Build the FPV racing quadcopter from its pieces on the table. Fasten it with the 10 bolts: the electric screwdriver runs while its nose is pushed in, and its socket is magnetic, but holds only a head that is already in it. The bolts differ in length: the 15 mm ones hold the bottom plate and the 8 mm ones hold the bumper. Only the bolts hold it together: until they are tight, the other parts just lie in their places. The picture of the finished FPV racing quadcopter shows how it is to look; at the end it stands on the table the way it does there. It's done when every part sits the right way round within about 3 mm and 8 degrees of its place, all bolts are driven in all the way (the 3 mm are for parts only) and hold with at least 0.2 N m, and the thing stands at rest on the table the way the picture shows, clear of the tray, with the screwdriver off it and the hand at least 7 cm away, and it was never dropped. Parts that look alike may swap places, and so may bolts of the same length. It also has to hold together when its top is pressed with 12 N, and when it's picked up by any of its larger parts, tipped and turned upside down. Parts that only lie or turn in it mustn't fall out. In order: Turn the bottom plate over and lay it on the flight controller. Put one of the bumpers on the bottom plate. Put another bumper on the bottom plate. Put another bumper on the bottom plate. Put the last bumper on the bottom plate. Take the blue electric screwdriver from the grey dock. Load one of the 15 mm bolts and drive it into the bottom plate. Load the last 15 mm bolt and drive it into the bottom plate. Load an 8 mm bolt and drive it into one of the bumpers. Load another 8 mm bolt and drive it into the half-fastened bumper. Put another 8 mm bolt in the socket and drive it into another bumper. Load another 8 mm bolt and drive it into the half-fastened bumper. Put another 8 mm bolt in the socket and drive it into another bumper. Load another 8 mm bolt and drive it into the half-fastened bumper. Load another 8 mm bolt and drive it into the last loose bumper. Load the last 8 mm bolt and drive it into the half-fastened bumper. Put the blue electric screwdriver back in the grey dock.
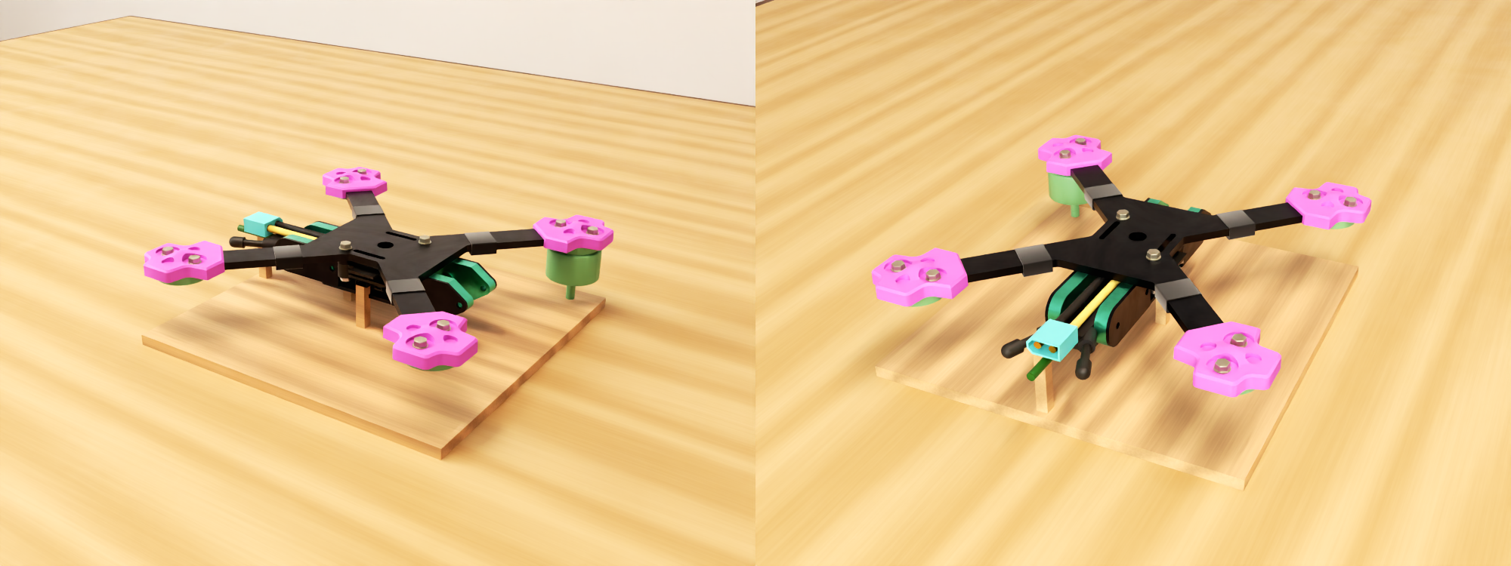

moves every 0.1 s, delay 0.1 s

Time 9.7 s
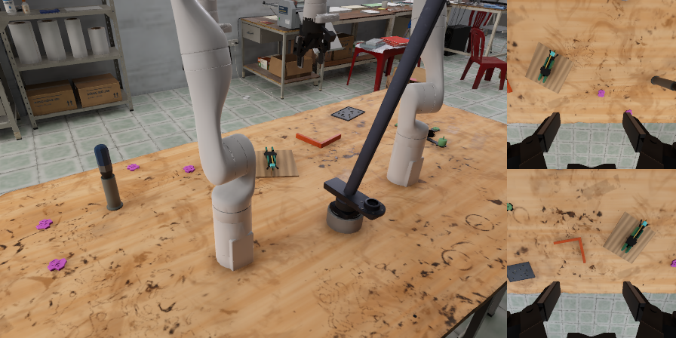C532 R546598566500600499417499445086e621508546 L463596513500600499416500445085e468505436

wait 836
R502501502500502500500
R505503506500504500500
R510506511500507500500
R514510516500510500500
R519514521500513500500
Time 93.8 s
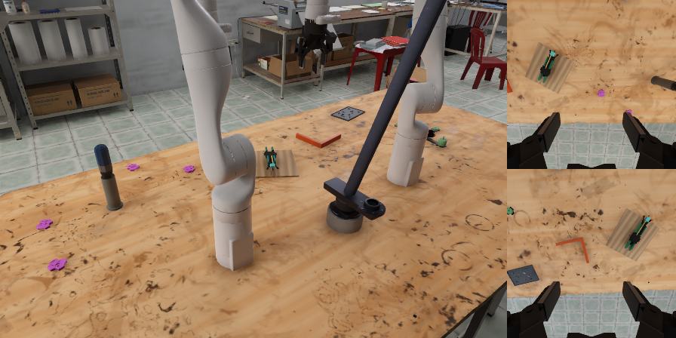C532 R549600570500600499413500451086e622508546 L463596513500600499416500445085e468505436

R523516524500516500500
R528518527500520500500
R532519530500522500500
R537520530500523500500
R539520528500523501494
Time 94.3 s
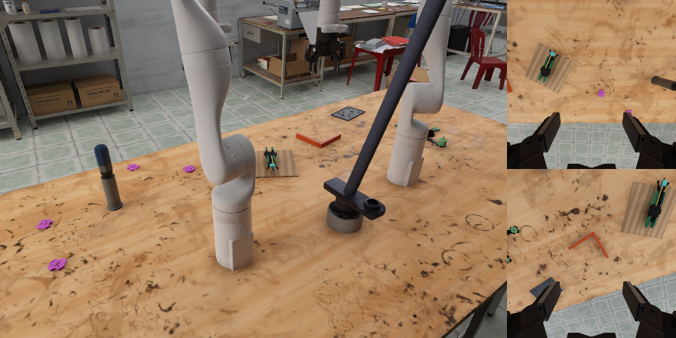C532 R563609584500600499401500484086e627508545 L463596513500600500416500445085e468505436

R542519526501523501500
R544517524501523500483
R545516521501523500500
R544516518500523500492
R544514516500522500500
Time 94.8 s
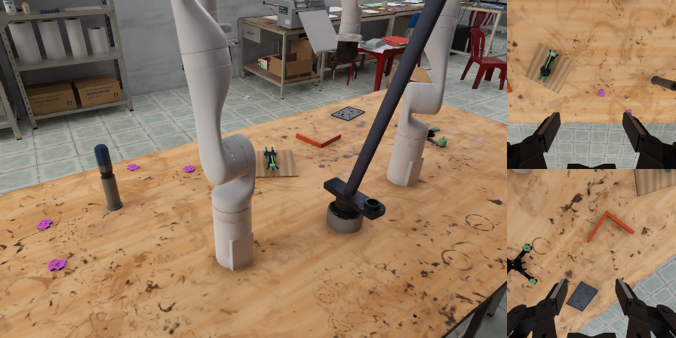C532 R586619597499600499404499527063e633508543 L463596513500600500416500445085e468505436

R544513516500521500492
R546514514501521500500
R548516511500522499500
R549516508500523499500
R551516505500524500500
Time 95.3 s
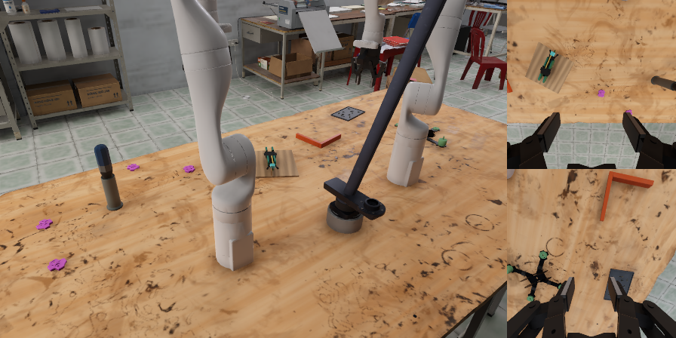C532 R610627605499600499422500563050e639509543 L463596513500600500416500445085e468505436

R551516501501524500500
R550516500501523500500
R548517497500522500500
R547518495500522499500
R546518492500522499500
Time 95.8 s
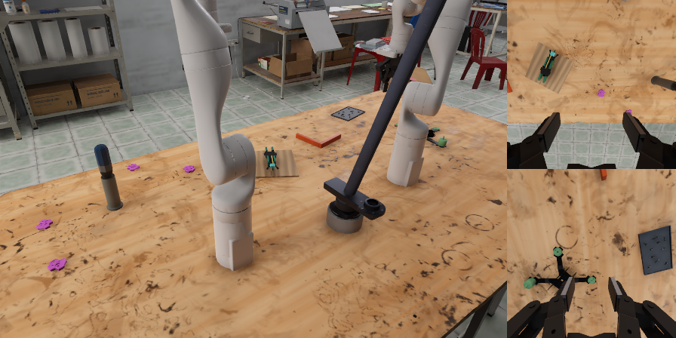C532 R637636605499600499456500590050e645510542 L463596513500600500416500445085e468505436

R547517490501523499500
R547517487501523500500
R546518486500523500500e518505498
R544520484500522500500
R541522484500521499500
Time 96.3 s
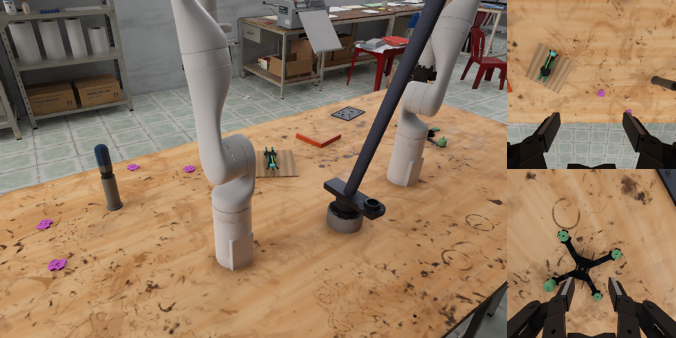C532 R662646599499600500497500600050e653512542 L463596513500600500416500445085e468505436

R533523485500518499500
R526522487501514499500
R517519490501510500500
R511516493500506500500
R505513497500503499500
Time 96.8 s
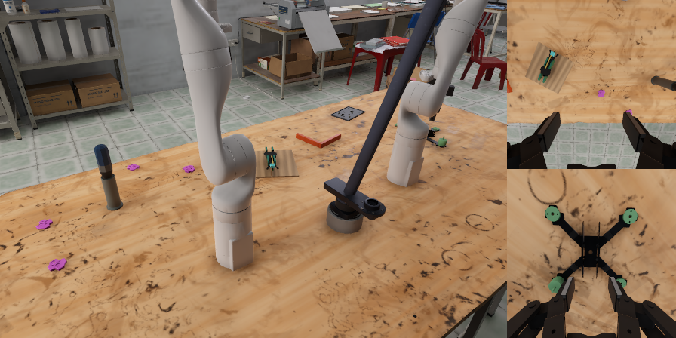C532 R676657593499600501524500597050e661516544 L463596513500600500416500445085e468505436

R501511499
R499507501500500500500
R500504500
hold
R500501500
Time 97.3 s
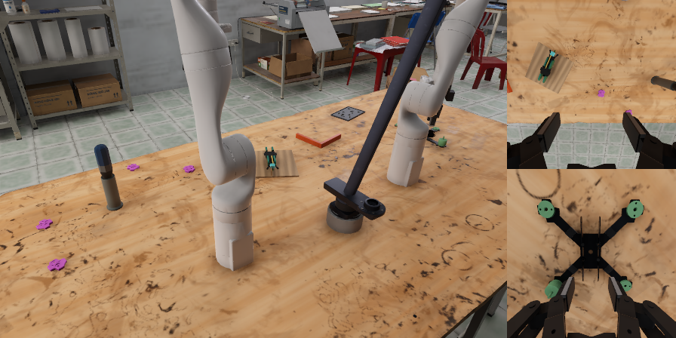C532 R677662592499600500526500597050e664518547 L463596513500600499416500445085e468505436

hold
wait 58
R500501500
R500503499
R500506499
R500509499
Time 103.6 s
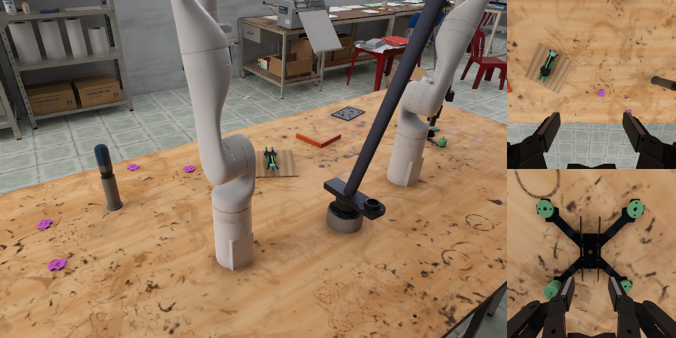C532 R677662592499600500526500597050e664518548 L463596513500600499416500445085e468505436

R500511500
R500514500
R500514501
R499514500
R499512500
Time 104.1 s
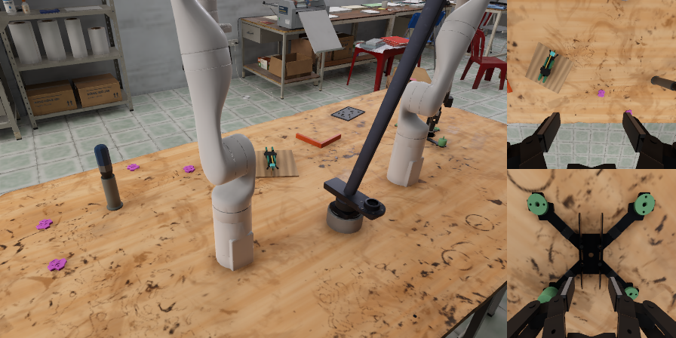C532 R677669592499600500526500597050e666522552 L463596513500600500416500445085e468505436

R500509500
R500506499
R500504499
R500503500
hold
